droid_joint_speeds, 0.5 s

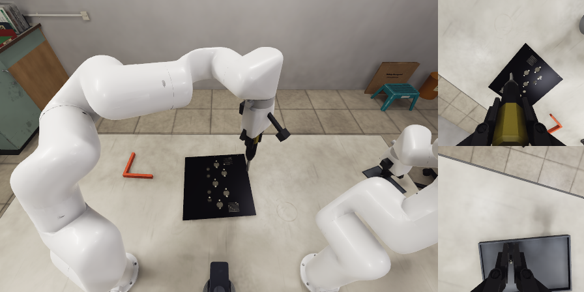R joints -70 31 24 116 -41 28 60, 447 -738 31, 7 -23 -97, -96 -28 0, 8. L joints 29 15 29 87 -7 80 103, 388 -109 309, 0 -1 -100, -71 71 -1, 33. Camera -82 0 806, 66 0 -75, 0 -100 0

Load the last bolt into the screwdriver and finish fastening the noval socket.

[0.00, 0.00, 0.00, 0.00, 0.00, 0.00, 0.00, 1.00, 0.00, 0.00, 0.00, 0.00, 0.00, 0.00, 0.00, 1.00]
